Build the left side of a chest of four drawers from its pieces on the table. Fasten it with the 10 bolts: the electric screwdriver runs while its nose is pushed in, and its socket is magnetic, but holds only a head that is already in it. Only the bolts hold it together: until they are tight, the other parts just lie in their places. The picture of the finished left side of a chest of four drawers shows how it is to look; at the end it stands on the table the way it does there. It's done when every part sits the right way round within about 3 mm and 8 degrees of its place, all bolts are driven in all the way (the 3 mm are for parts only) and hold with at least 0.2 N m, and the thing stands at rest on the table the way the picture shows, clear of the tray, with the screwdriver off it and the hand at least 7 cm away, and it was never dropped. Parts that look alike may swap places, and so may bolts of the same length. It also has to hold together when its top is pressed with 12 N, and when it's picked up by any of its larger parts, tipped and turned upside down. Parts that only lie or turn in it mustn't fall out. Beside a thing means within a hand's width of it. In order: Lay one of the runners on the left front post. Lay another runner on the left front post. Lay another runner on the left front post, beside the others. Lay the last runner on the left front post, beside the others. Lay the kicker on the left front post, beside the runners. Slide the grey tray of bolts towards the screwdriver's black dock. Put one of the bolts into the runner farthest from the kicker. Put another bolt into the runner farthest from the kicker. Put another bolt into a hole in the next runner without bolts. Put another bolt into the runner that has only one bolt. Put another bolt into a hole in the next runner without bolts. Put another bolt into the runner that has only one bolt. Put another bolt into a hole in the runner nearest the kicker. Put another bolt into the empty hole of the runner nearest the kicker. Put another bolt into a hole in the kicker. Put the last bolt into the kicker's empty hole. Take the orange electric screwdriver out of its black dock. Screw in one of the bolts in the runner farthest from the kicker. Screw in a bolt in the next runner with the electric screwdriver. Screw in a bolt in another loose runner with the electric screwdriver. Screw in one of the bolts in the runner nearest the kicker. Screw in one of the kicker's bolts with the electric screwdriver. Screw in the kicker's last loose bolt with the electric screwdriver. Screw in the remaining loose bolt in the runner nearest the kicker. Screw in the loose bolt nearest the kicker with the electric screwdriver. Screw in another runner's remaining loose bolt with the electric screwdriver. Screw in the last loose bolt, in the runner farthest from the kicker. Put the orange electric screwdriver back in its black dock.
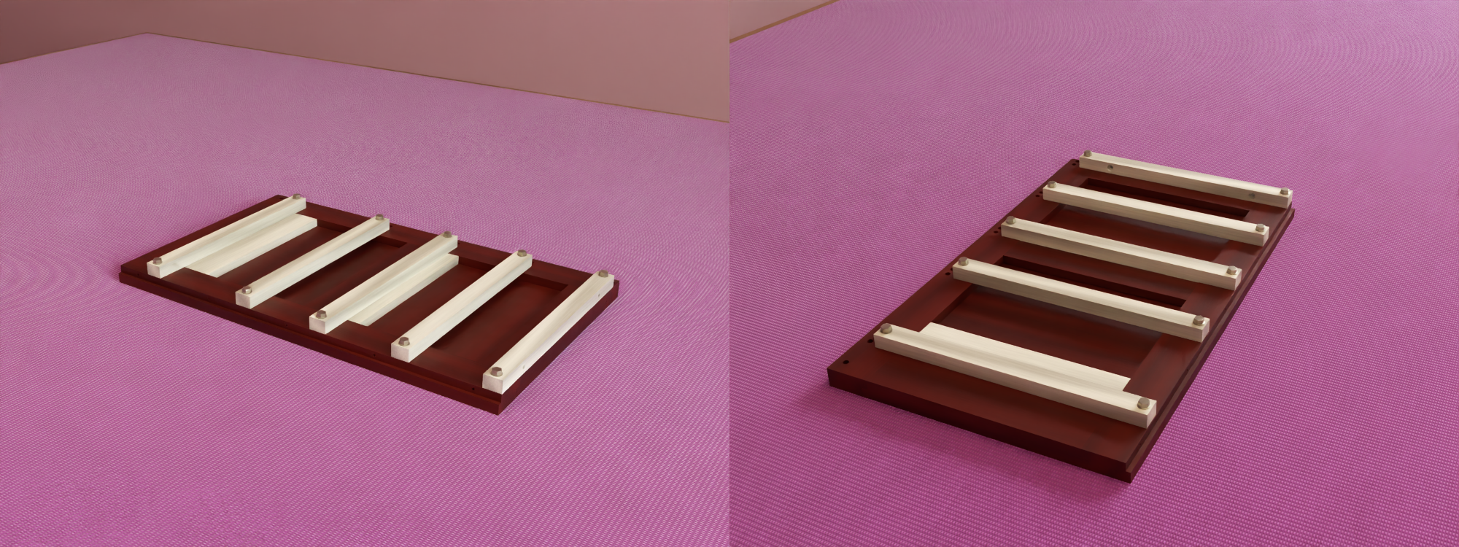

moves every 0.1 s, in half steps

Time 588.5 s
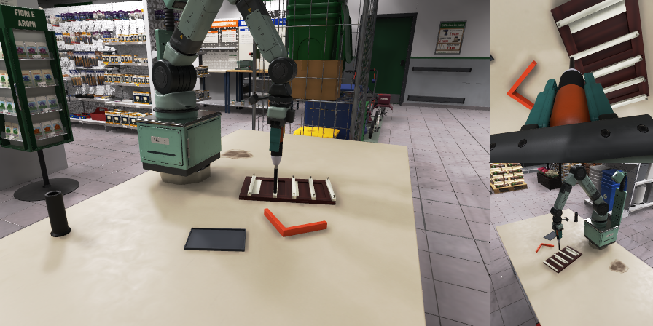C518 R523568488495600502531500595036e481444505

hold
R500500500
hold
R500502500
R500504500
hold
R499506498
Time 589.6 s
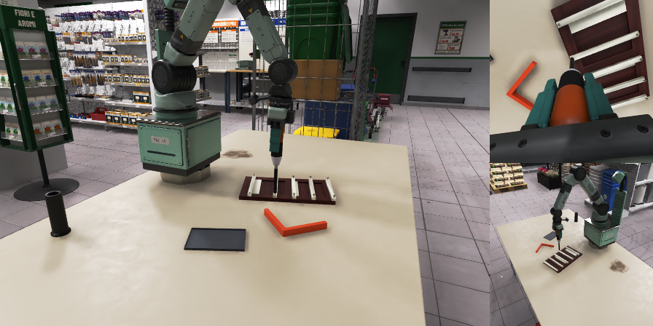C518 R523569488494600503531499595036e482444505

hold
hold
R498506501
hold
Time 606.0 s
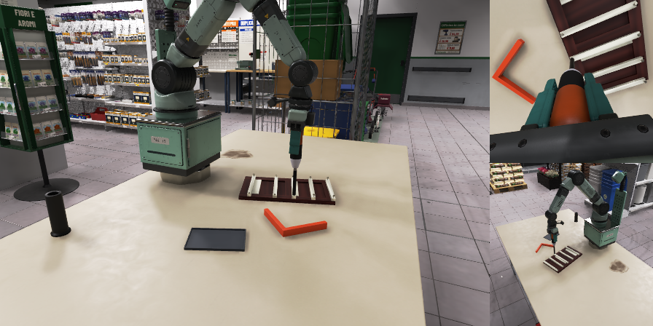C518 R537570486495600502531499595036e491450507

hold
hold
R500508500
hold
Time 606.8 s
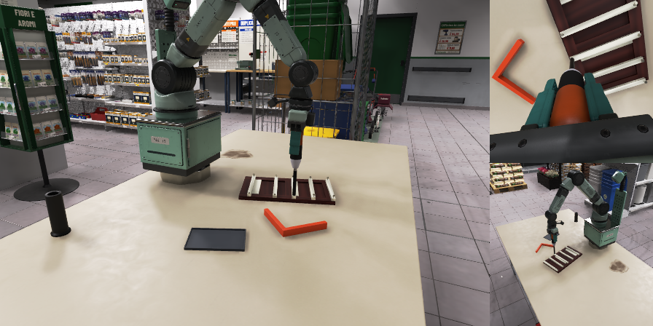C518 R537570486495600502531499595036e492450507

hold
hold
R498508501
hold
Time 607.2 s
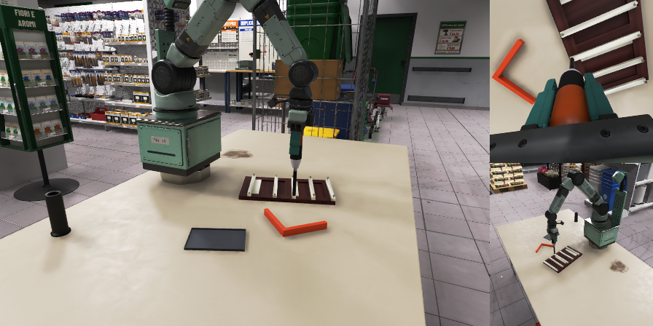C518 R537570486495600502531499595036e492450507

R500506500
hold
hold
R498508501
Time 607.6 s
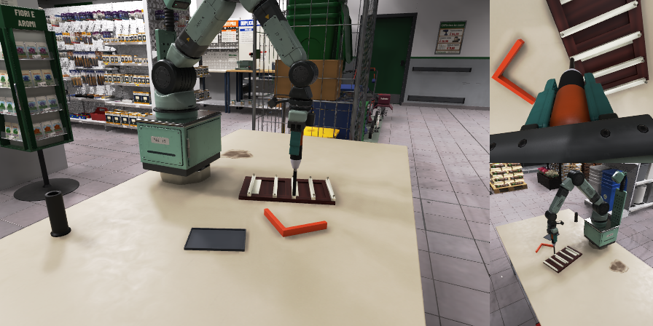C518 R537570486495600502531499595036e492450507

hold
hold
hold
hold
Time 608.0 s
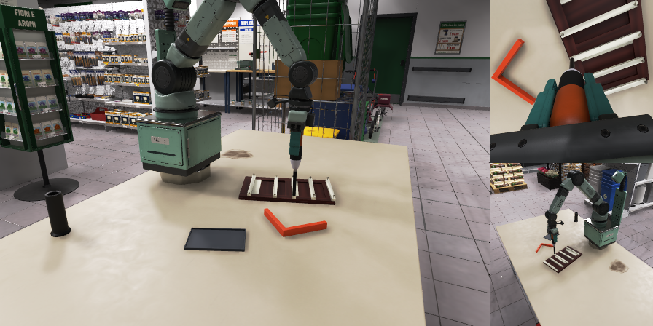C518 R537571486495600502531499595036e492450507

hold
hold
hold
hold
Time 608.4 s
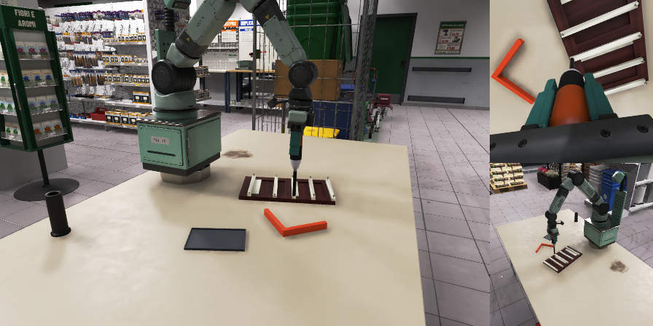C518 R537571486495600502530499595036e492450507

hold
R500508500
hold
hold
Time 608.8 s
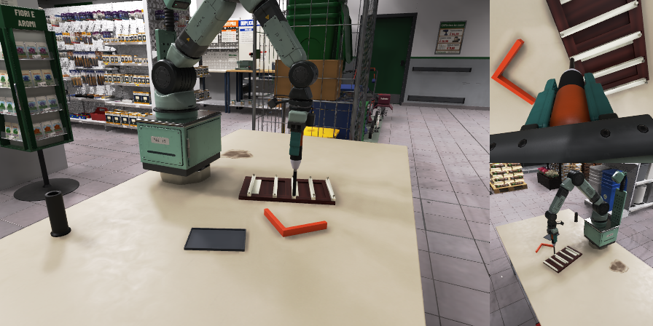C518 R537571486495600502530499595036e492450507

hold
Re509504508
hold
R498506501
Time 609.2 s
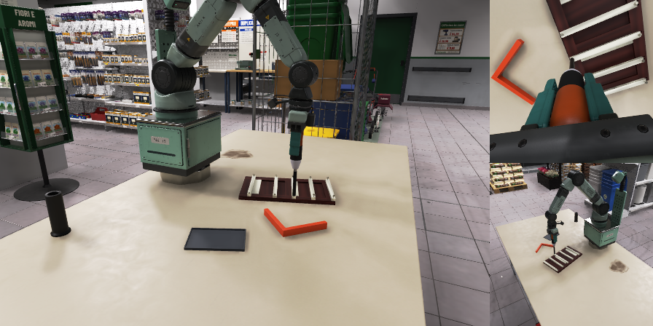C518 R537571486495600502531499595036e492450508

R502506499501500504500
R516502497502500514500
R530498497503500524500
R542502495504500532500
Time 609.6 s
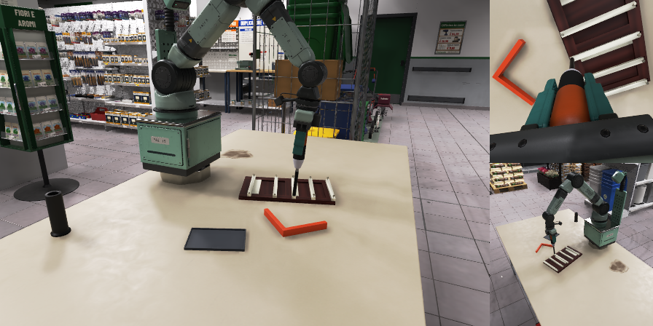C518 R541570485486599504530501595036e497454508

R548506491505500536500
R550510492505500536500
R546510492504500532500
R534504495503500522500
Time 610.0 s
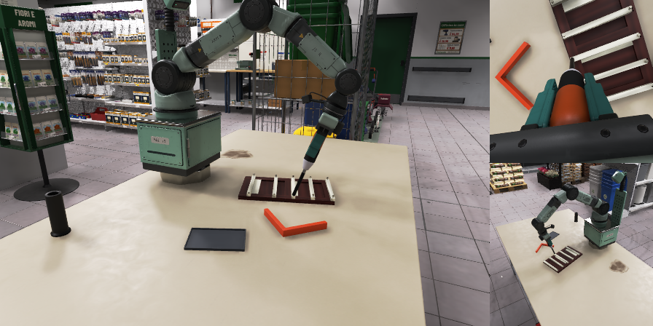C518 R550571484460591508530505595036e511473507

R518494496501500510500
R498476501498500488500
R489464504495500472500
R492460501494500462500
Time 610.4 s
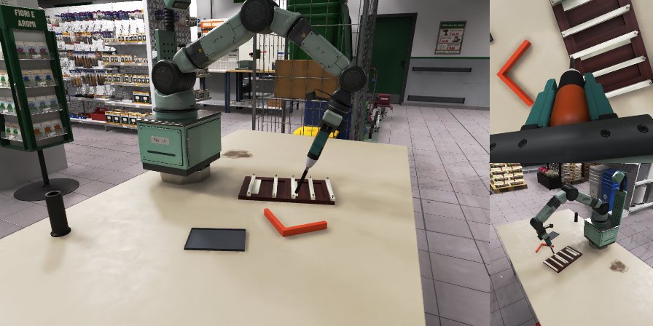C518 R551568484465593507530504595036e509469508

R502470499494500462500
R505480496494500462500
R506492500495500464500
R510500499497500478500
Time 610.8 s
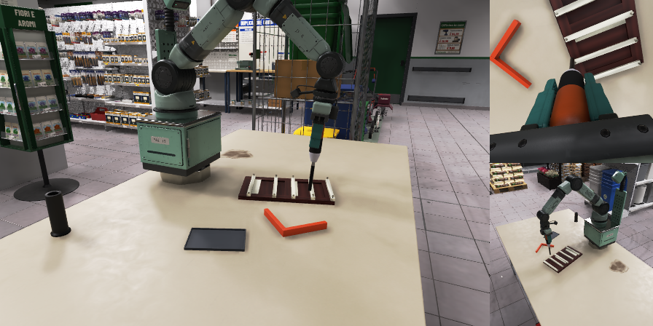C518 R552564484492600503530500595036e498455509

R514500498
R512500498
hold
hold
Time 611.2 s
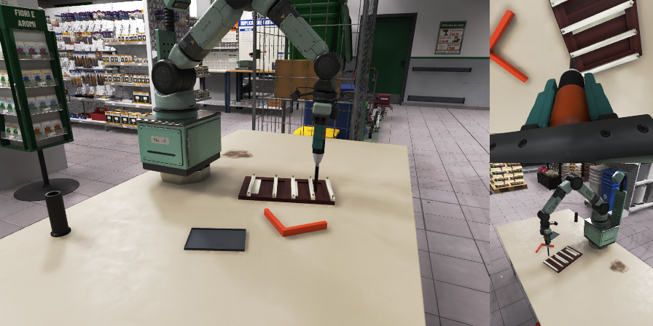C518 R554565483495600502531500595036e498456508

hold
hold
hold
hold
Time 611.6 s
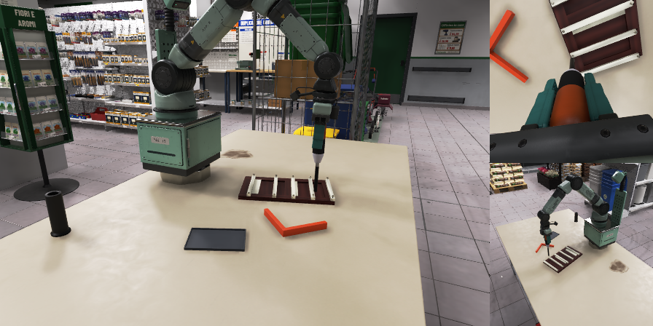C518 R554565483495600502531500595036e498456508

hold
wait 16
R497504503
R491512505
R491514505
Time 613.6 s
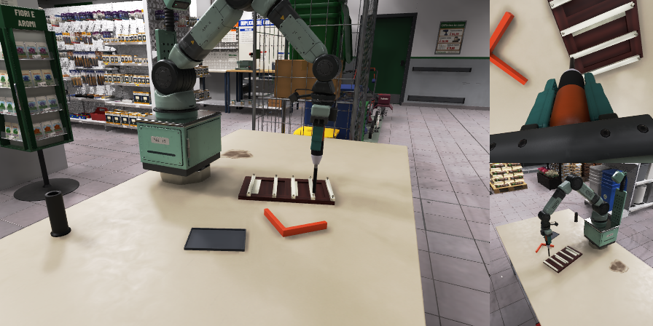C518 R553566484495600502531500595036e499456508

R496508501
R500502500
R500502500
R500502500
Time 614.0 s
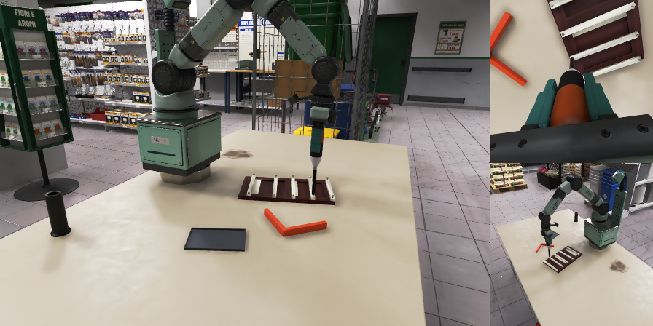C518 R552568484495600502531500595036e499456508

R500504500
hold
R500502500
hold
hold
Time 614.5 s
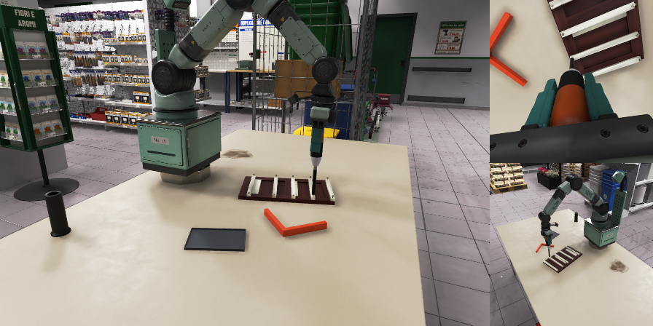C518 R553568484495600502531499595036e499456508

hold
hold
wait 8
R498504501
hold
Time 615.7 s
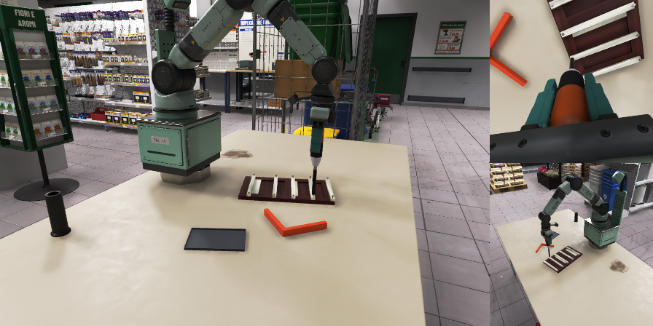C518 R552568484495600502531499595036e499456508

R498506501
hold
hold
R500504500
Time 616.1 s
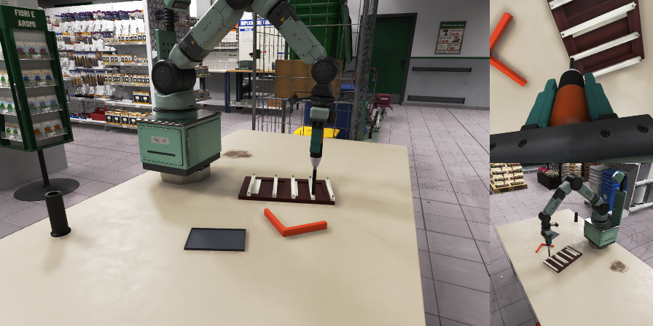C518 R552568484495600502531500595036e499456508

hold
R500506500
hold
hold
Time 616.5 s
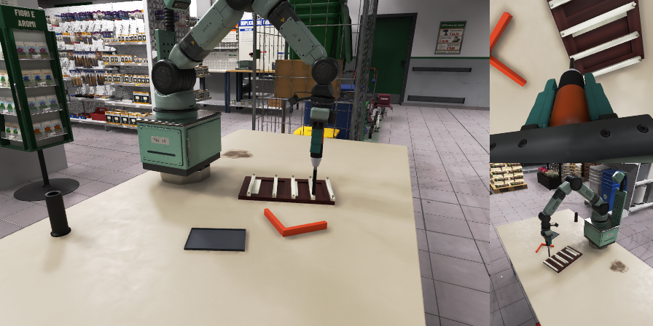C518 R553568484495600502531499595036e499456508

hold
hold
hold
hold
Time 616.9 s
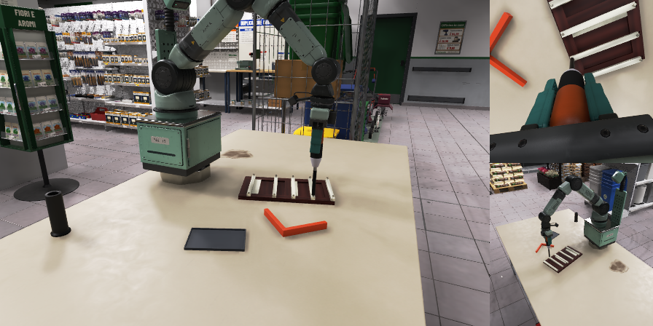C518 R552568484495600502531500595036e499456508

hold
hold
hold
R500504500
R500506500
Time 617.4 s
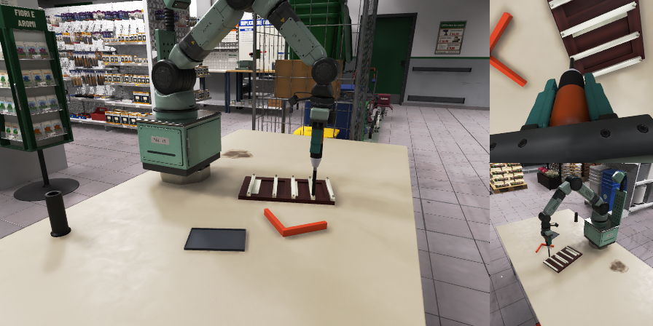C518 R552568484495600502531500595036e499457508

hold
R500506500
hold
R498506501
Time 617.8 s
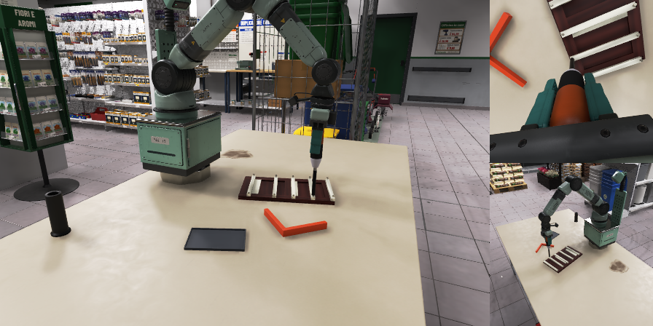C518 R552569484495600502531500595036e499457508

R498506501
hold
R500508500
hold
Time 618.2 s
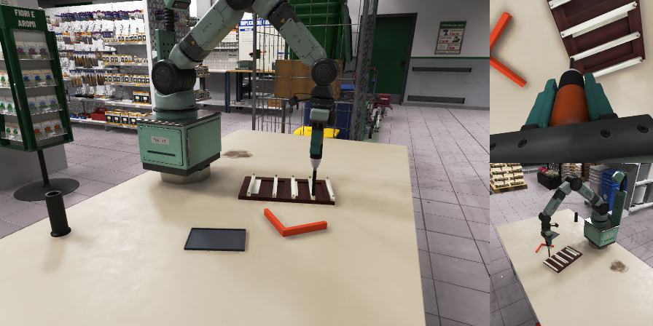C518 R552569484495600502531500595036e499457508

hold
hold
hold
hold
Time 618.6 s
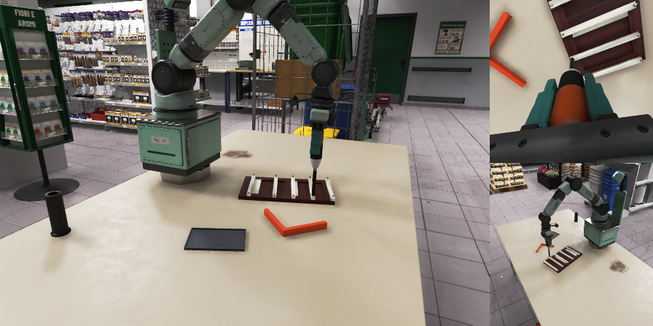C518 R552569484495600502531500595036e500457508

R500508500
hold
hold
hold
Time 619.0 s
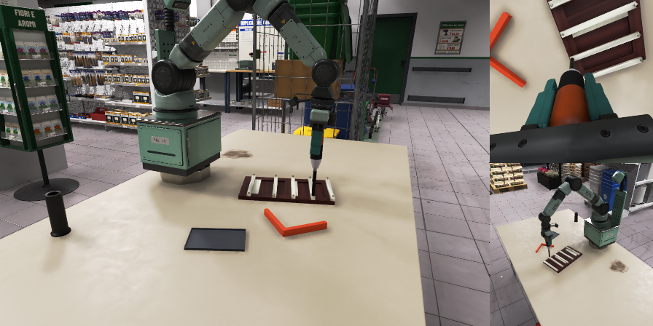C518 R552569484495600502531500595036e500457508

hold
hold
R498508501
hold
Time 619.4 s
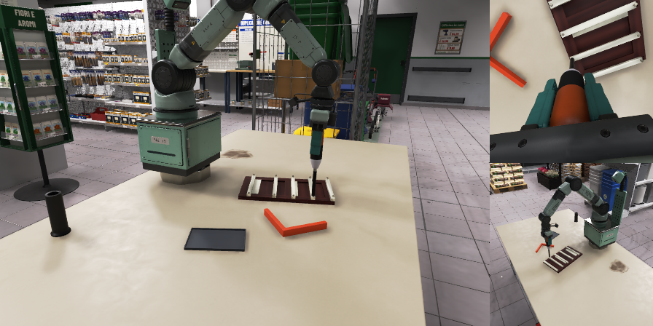C518 R552570484495600502531500595036e500457508

hold
hold
hold
hold
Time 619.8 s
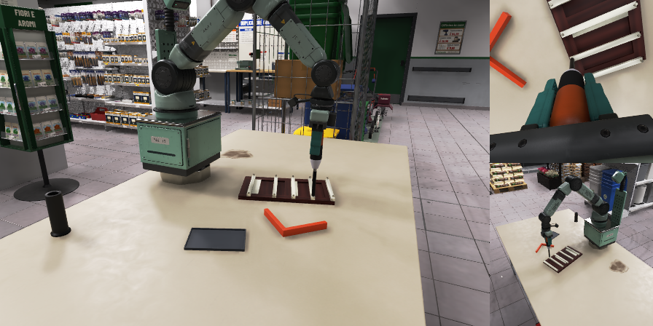C518 R552570484495600502531500595036e500457508

R500508500
hold
hold
hold
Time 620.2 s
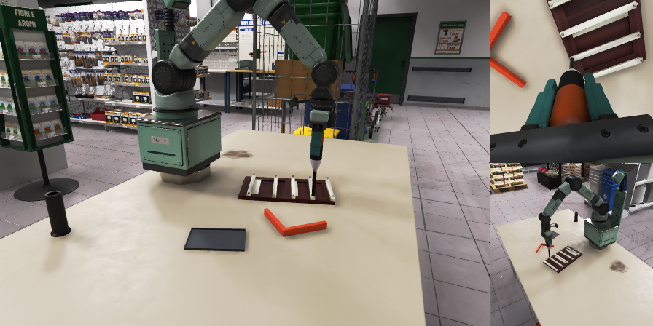C518 R552570484495600502531500595036e500457508

hold
hold
R500508500
hold
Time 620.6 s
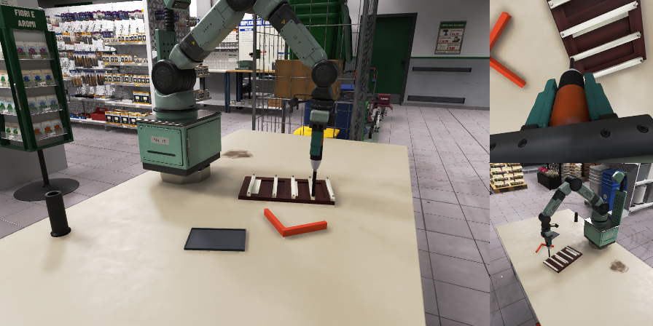C518 R552570484495600502531500595036e500457508

hold
hold
R498508501
hold
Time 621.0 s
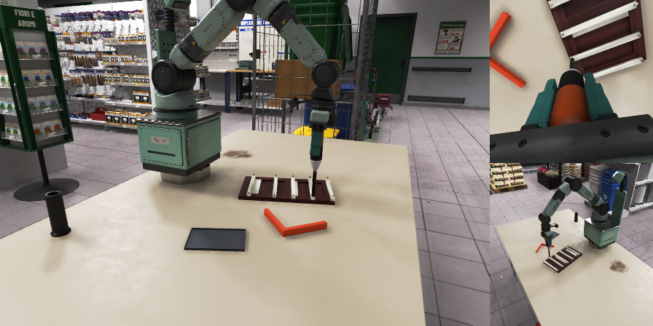C518 R552570484495600502531500595036e500458508

hold
hold
hold
R500508500
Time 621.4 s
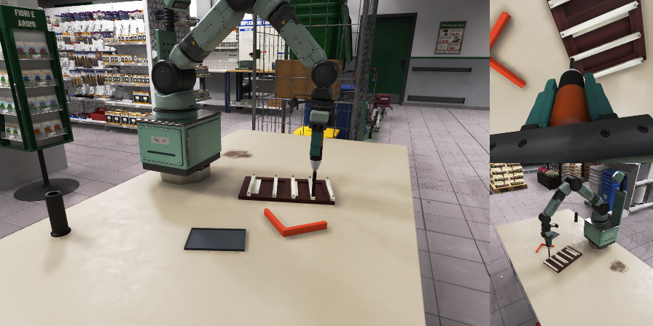C518 R552570484495600502531500595036e500457508

hold
hold
hold
hold
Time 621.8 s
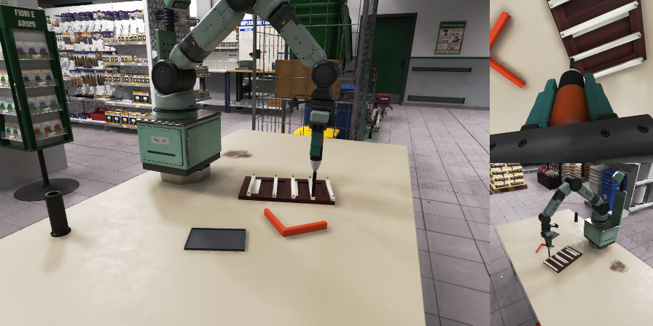C518 R553570484495600502531500595036e500458508

R498508501
hold
hold
hold
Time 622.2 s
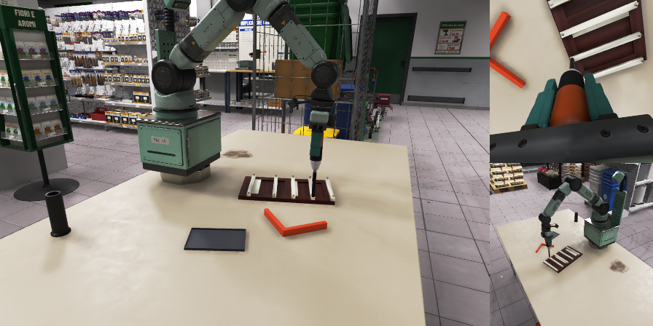C518 R552571484495600502531500595036e500458508

R500508500
hold
hold
hold
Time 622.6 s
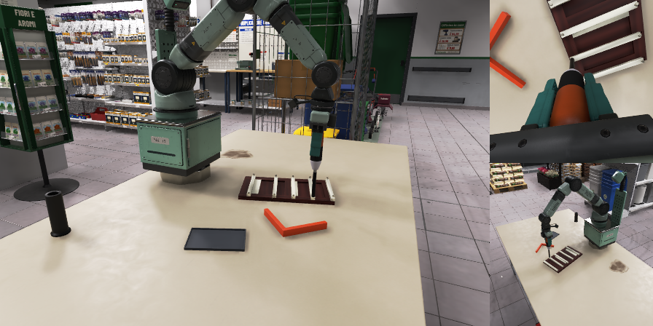C518 R553571484495600502530500595036e500458508

hold
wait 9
R508506504497500505500
R521502512493500517500
R535502518487500525500
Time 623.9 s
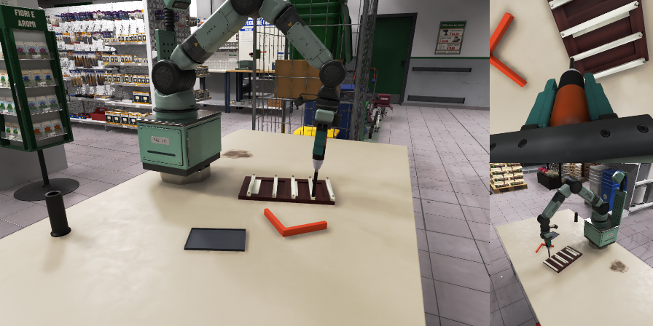C518 R556570485486599498530506595036e503460510

R540506521484500530500
R543512522485500532500
R543516522485500532500
R533514519487500525500
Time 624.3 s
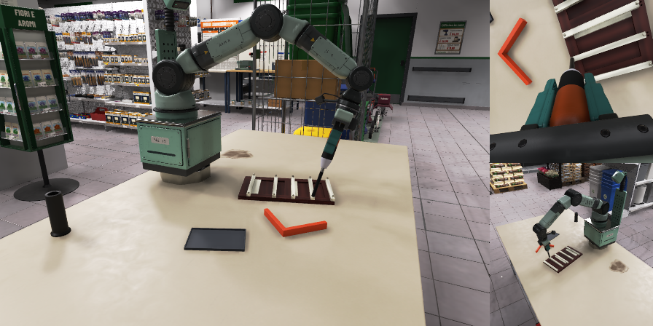C518 R563571489465593488527522594036e517476519

R521508512492500515500
R506492498501500497500
R491472486510500480500
R490460476517502467500
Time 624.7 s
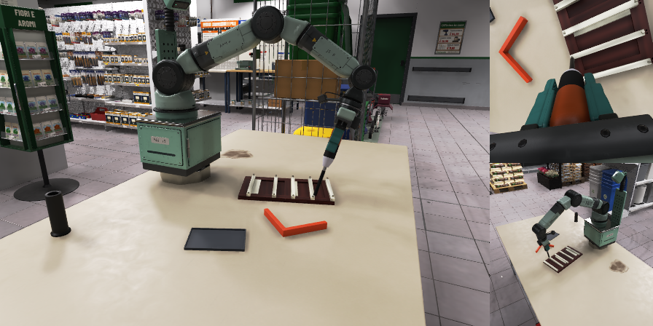C518 R565569489467594489528521594036e518477519

R499460471518500465500
R507474470518500465500
R511484467518500465500
R512494473513500475500
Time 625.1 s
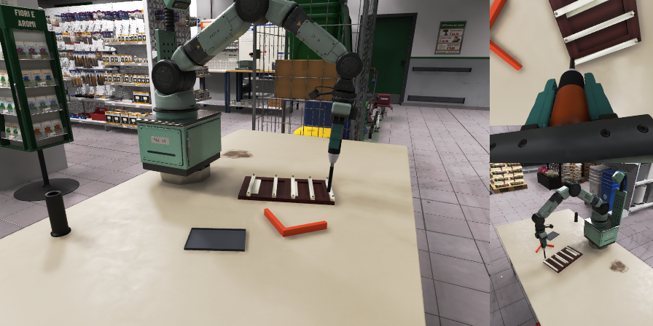C518 R566564482492600501531501595036e507465510

R517500488505500488500
R516500497
R508500499500500500500
R502498499
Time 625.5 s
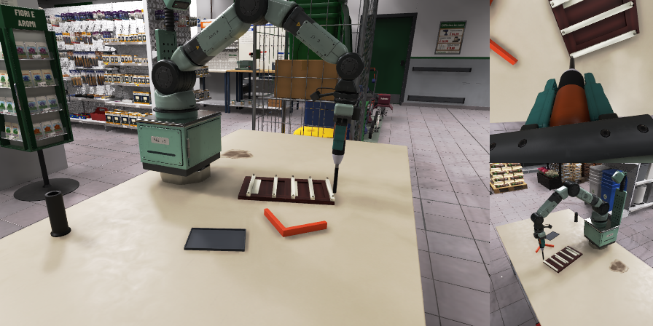C518 R568565481495600502531499595036e507465507

hold
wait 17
R498500501
R496508501
R494514500
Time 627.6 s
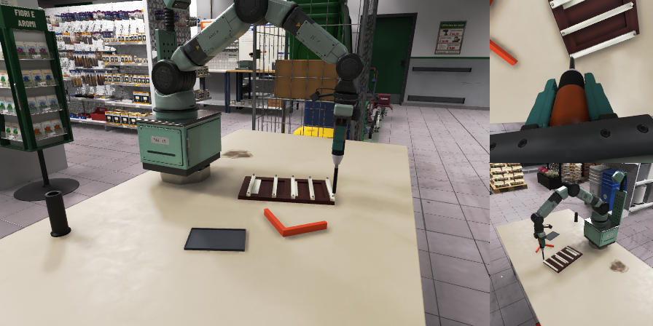C518 R568565481495600502531499595036e507465507

R496512499
hold
R500502500
R500502500
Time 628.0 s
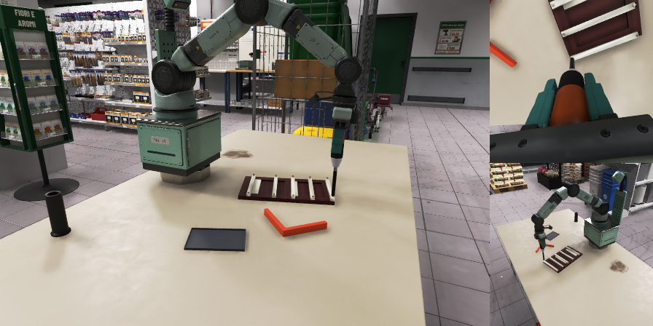C518 R568568481495600502531499595036e507466507

R500504500
R500502500
R500504500
hold
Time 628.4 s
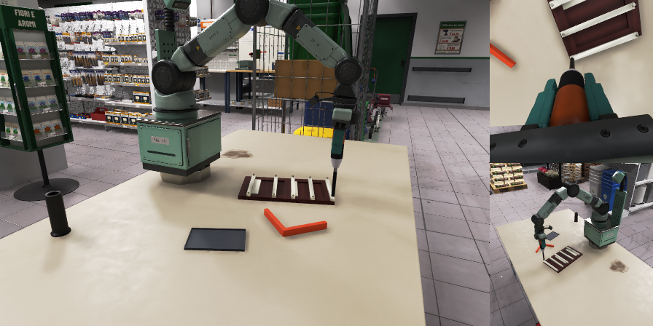C518 R568568481495600503531499595036e507466507

hold
R498502501
hold
hold
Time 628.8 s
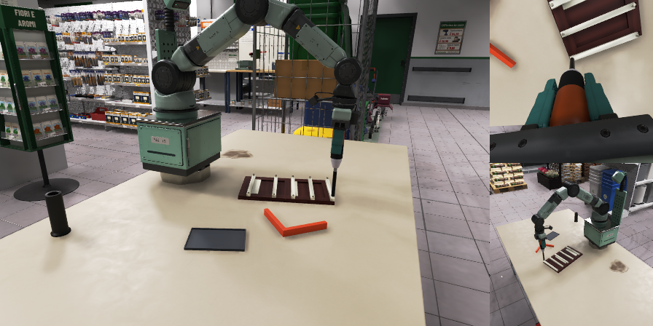C518 R567568482495600503531499595036e507466507

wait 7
R500504500
R502506499
R502508499
hold
hold
